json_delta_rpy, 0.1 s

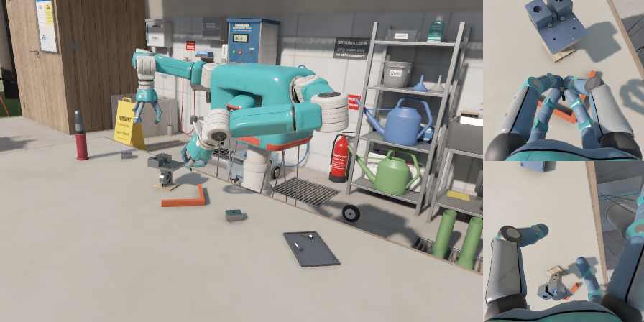R 395 -247 180, 0 1 -100, -58 81 1, 54, tips 0 -33 123, 96 0 109, 0 34 123, -96 0 108. L 465 150 130, -6 -72 -69, -77 -41 50, 6, tips 0 9 123, 10 0 123, 0 -10 123, -10 0 123. Base. Camera 1041 986 470, -66 -69 -31, -73 68 6

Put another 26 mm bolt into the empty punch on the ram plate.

{"left": {"position": {"x": 3.8, "y": -20.6, "z": 4.1}, "rotation": {"roll": -2.1, "pitch": 0.4, "yaw": 0.2}, "grip": 0.00}}
